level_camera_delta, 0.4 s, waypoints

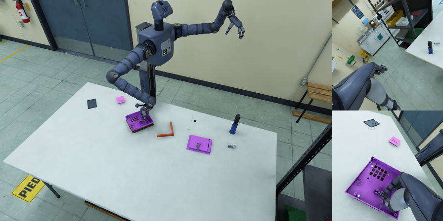R -181 1216 1102, -7 94 -33, -45 27 85, 3, tips 16 34 124, 16 58 125, 7 45 63, -10 43 56, -22 41 51. L 520 725 1528, 0 100 0, -80 0 60, 96, tips 15 12 123, 21 -106 124, 4 -106 125, -13 -107 122, -28 -104 102. Base. Camera 2042, 0 71 70, 100 0 0

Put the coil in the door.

R499503502501500500497t502512496i502489496m500500500r500500500l500500500 L500500500 B500500500
